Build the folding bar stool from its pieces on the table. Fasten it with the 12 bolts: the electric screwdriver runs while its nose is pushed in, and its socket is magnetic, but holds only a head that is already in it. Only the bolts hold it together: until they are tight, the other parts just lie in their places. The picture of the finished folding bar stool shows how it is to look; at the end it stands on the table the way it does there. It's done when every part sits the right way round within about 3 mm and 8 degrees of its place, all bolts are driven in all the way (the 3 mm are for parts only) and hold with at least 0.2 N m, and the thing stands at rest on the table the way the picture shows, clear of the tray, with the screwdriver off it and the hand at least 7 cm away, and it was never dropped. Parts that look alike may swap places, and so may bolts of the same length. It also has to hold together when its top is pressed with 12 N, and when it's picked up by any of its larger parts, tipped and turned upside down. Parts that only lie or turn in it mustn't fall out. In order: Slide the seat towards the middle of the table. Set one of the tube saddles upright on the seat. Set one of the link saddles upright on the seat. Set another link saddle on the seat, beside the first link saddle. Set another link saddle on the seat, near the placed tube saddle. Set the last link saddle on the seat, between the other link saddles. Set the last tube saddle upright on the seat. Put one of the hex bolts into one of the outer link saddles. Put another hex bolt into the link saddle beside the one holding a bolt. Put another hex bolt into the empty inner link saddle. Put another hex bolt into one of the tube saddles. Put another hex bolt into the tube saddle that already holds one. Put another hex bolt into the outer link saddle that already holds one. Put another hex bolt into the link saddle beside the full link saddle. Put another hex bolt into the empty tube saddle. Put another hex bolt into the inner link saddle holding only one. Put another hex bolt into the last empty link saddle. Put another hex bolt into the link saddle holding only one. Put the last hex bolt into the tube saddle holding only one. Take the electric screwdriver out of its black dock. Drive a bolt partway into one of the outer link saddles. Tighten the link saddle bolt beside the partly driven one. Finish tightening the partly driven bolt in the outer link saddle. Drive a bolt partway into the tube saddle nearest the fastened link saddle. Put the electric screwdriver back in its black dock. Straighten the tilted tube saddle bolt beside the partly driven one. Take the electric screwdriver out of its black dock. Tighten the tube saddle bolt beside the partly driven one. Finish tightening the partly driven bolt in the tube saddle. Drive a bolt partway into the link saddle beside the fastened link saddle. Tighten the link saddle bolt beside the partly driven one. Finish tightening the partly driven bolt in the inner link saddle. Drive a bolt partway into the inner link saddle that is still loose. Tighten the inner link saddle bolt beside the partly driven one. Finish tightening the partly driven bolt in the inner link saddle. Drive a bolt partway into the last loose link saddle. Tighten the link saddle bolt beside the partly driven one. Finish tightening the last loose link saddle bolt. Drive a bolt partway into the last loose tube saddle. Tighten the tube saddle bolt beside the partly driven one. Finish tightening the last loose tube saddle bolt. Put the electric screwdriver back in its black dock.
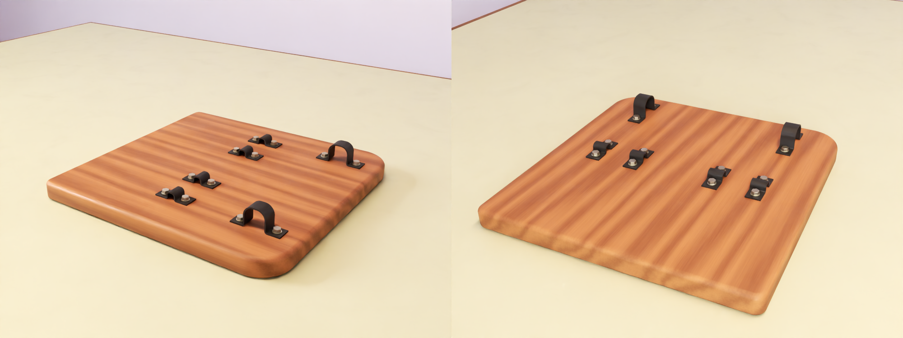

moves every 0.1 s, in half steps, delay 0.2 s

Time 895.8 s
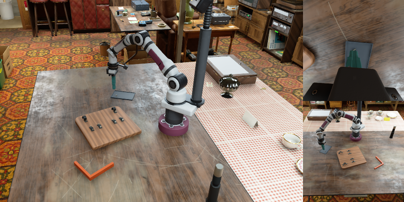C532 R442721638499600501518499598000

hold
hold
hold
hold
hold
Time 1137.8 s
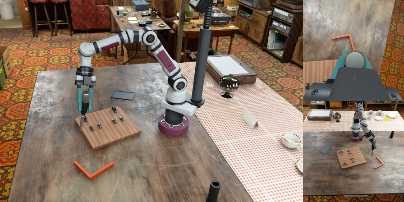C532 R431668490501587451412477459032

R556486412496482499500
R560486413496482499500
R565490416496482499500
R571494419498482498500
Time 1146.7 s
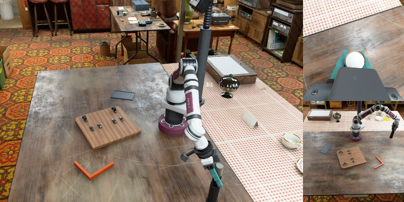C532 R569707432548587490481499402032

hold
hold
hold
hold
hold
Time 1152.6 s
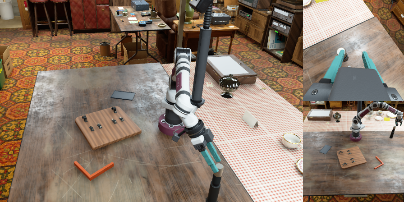C532 R559679423555579473462496408048

R401480456485540486500
R396482461486540489500
R393484464486540491500
R391486472488540491500
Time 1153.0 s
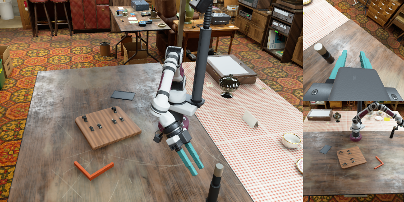C532 R539675413554568449436493423027

R389488482490538492500
R390490488489538494500
R391492492491538496500
R390492498491538496500
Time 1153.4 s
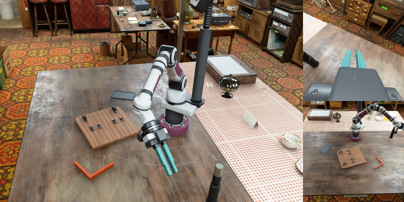C532 R517671407542559431417493444014

R388494506493536496500
R387496512493536496500
R387498518495536497500
R390500525495536497500
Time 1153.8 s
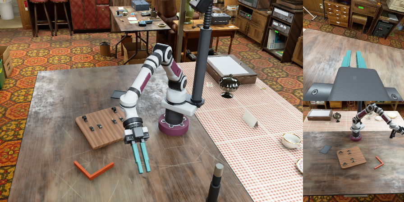C532 R493670406524552418405494468014

R393500530495536497500
R394500534497536497500
R397500541498536498500
R398504545498536498500
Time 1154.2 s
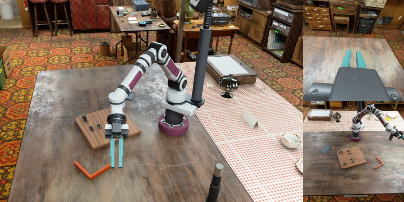C532 R470669411504548412400496493014

R399506548498536498500
R400510554498534498500
R403510559500534498500
R408510566501534496500
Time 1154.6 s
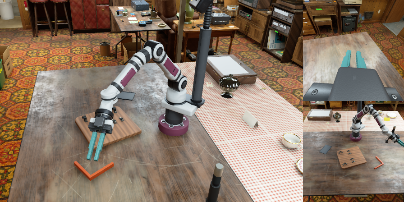C532 R449670420483547413402499518014

R413512569501534496500
R416514574501534496500
R419516579503534497500
R424516584503534497500
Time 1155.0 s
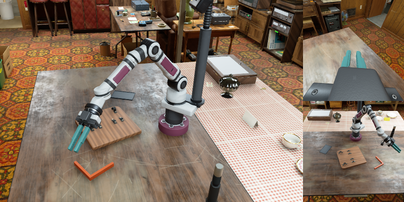C532 R429672433465547419409501541014

R428518587503534495500
R433520590503534495500
R439522591504534493500
R443522592504534493500
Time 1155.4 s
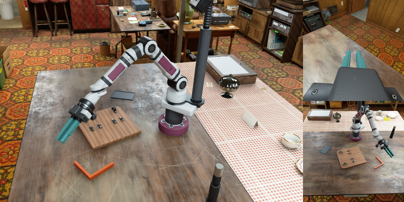C532 R412675450449549430421504561014

R445520592504534493500
R450522596506532491500
R454522598506532491500
R459524604504534491500
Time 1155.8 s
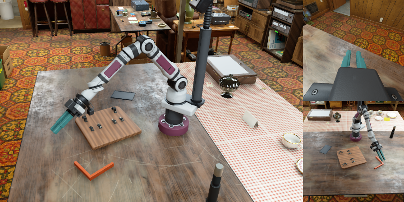C532 R400680470436554445438506578014

R467526605504534491500
R474526609505532489500
R480526610505532489500
R488528612505532487500
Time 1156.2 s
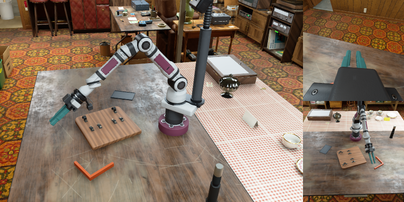C532 R391685491429560462457508590014

R494530611505534487500
R500532611503534484500
R505532610503532484500
R511530609501532484500
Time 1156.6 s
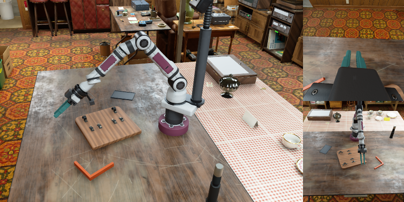C532 R388691514428567479480508598014

R518530606502532482500
R524530604502534482500
R531532603500534480500
R539534603498534479500
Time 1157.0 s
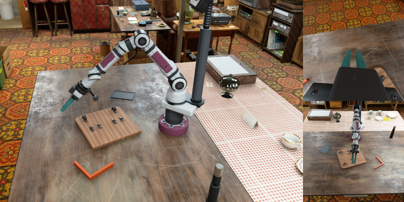C532 R390698537433574496503509600014

R546534598498532479500
R553534594498534479500
R560536589497534477500
R568536582495534476500
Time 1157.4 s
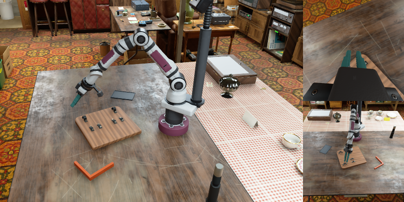C532 R398705558445583509528508596014

R574532576493536476500
R581530571491536474500
R586528564488536473500
R592528557486538472500
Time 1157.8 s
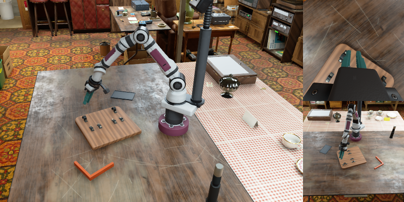C532 R412712576462591517551506586014

R598528550483540474500
R596526537481538475500
R587526525480534477500
R559532513485524482500
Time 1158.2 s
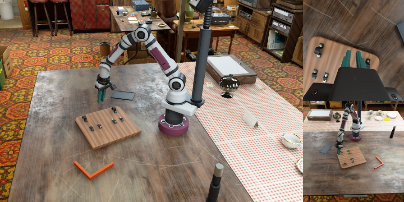C532 R431718589484598513573503568014

R531536507492512490500
R512524503497506495500
R504508501
hold
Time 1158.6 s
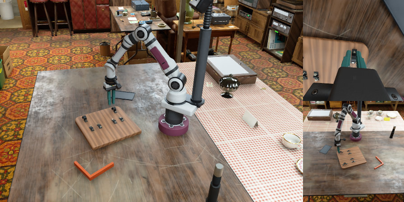C532 R443724592497600504584501554014

hold
hold
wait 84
R500504500
R500510498
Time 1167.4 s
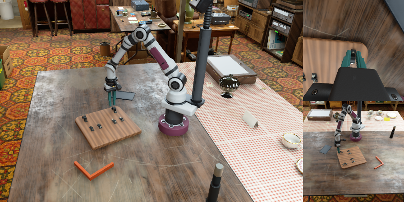C532 R444725592498600504585500553014

R500514498
R500516500
R500516502
R500514502
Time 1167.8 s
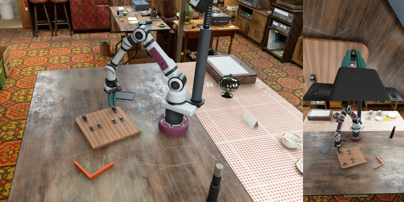C532 R444727592498600504585500553014

R500508500
R500504500
hold
hold
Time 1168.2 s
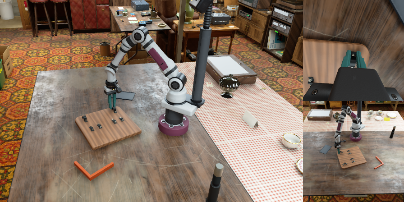C532 R444730592498600504585500553014

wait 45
R500500500500500500497
R498502498
hold
R500502500
R502504500
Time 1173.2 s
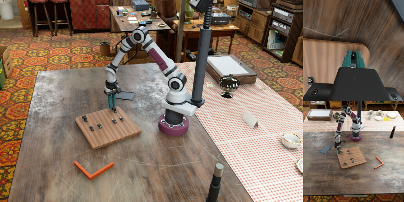C532 R444730592498600504585500553011

hold
R500502498
hold
hold
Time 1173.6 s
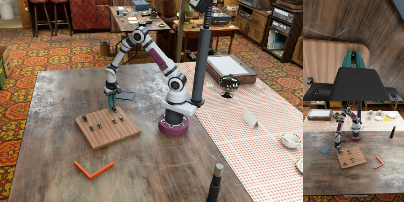C532 R444731592498600504585500553011

hold
hold
hold
hold
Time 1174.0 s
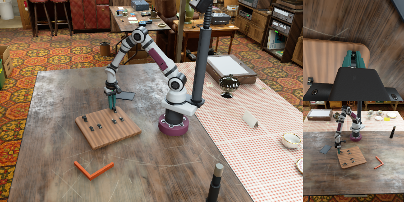C532 R444731592498600504585500553011

hold
hold
R500504500
hold
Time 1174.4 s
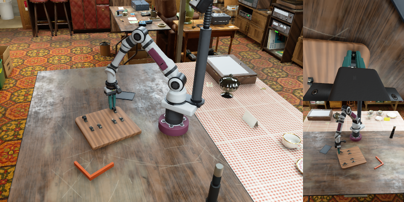C532 R444731592498600504585500553011

hold
hold
hold
hold
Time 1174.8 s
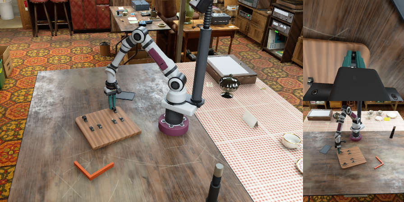C532 R444731592498600504585500553011

hold
hold
R500504500500500500489
hold
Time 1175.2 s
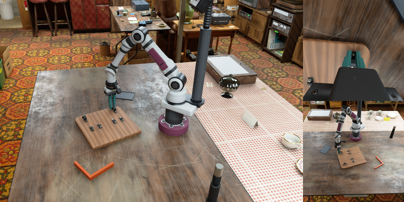C532 R444731592498600504585500553011

hold
hold
hold
hold
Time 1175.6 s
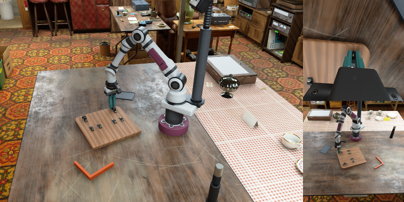C532 R444731592498600504585500553009

hold
hold
hold
hold
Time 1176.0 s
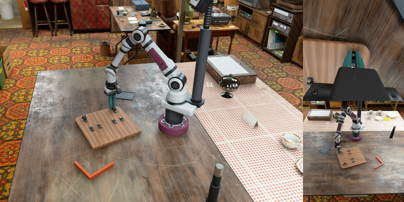C532 R444731592498600504585499553009

hold
hold
hold
hold
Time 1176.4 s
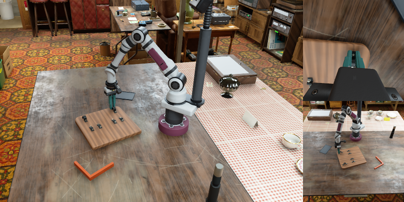C532 R444731592498600504585499553009

hold
hold
hold
hold
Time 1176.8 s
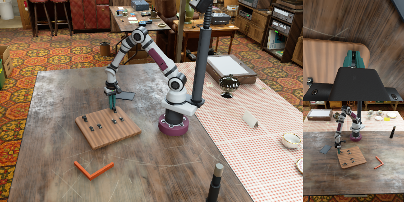C532 R444731592498600504585500553009

hold
hold
hold
hold
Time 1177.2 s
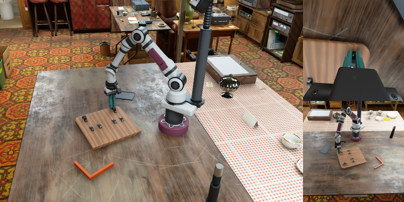C532 R444731592498600504585499553009

hold
hold
hold
hold
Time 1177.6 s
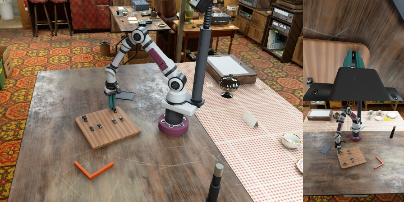C532 R444731592498600504585499553009

hold
hold
hold
hold
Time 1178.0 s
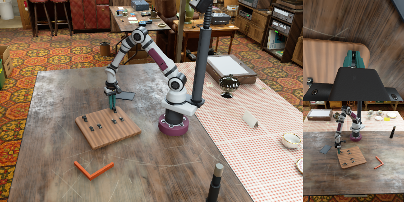C532 R444731592498600504585500553009

hold
hold
hold
hold
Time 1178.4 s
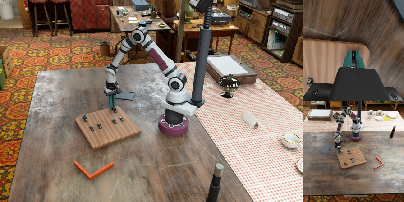C532 R444731592498600504585500553009

hold
hold
hold
hold
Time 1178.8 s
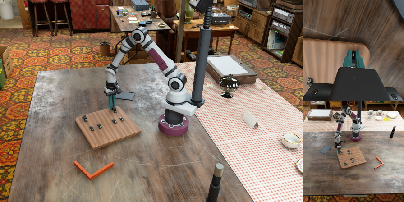C532 R444731592498600504585500553009

hold
hold
hold
hold
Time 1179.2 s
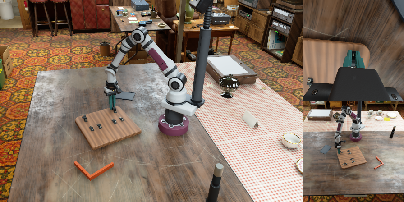C532 R444731592498600504585500553009

hold
hold
hold
hold
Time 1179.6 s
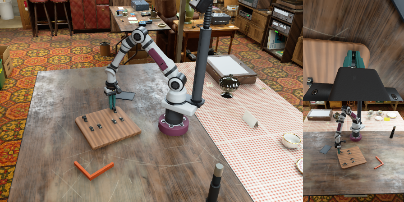C532 R444731592498600504585500553008

hold
hold
hold
hold
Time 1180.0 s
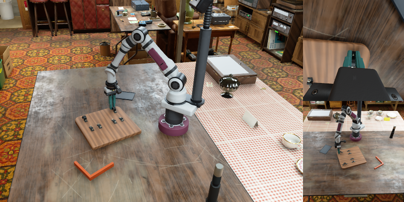C532 R444731592498600504585500553008

hold
hold
hold
R500502500495500497500
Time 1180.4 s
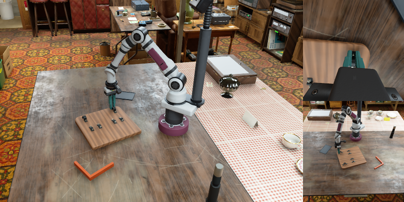C532 R444731592498600504585500553009

R500500500487500493500
R500500500483500492500
R500500502485500493500
R500500502486500491500
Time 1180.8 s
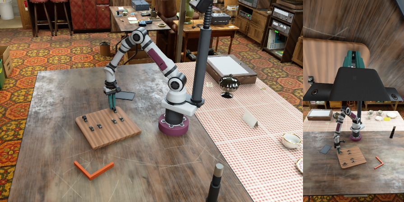C532 R444731592501600498585500553009

R500498500484500490500
R500498500484500490500
R500498500486500491500
R500500500486500491500
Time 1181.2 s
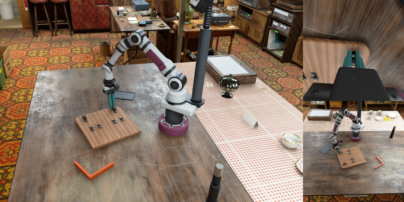C532 R444730592508599486585500553008

R500500502486500491500
R500500502484500490500
R500500500484500490500
R500500500485500493500
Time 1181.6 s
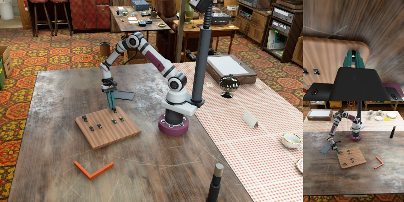C532 R444730592516596475585500553008

R500498500485500493500
R500498502489500494500
hold
hold
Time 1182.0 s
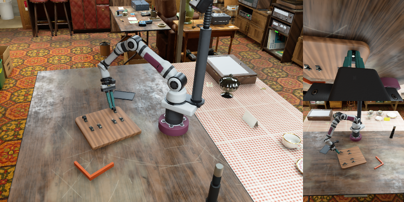C532 R444730592522591465585500553008

hold
hold
hold
hold
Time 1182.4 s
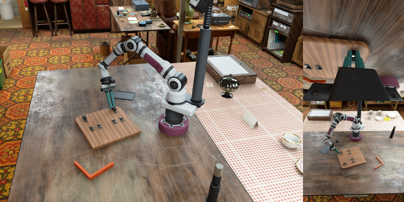C532 R444730592522590464585500553008

hold
hold
hold
hold
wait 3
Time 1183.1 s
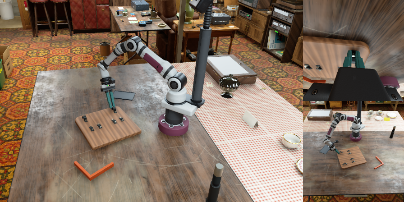C532 R444730592522591464585500553008

hold
hold
hold
hold
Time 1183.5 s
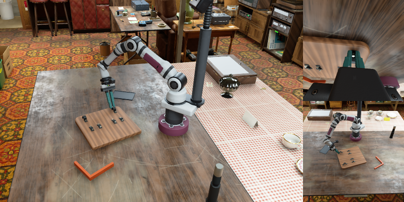C532 R444730592522591464585500553008

hold
hold
hold
hold
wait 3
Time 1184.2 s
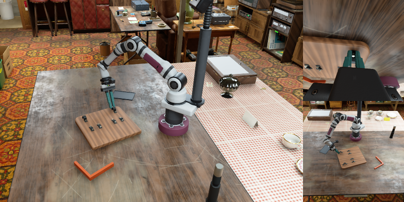C532 R444730592522591464585500553008

hold
hold
hold
hold
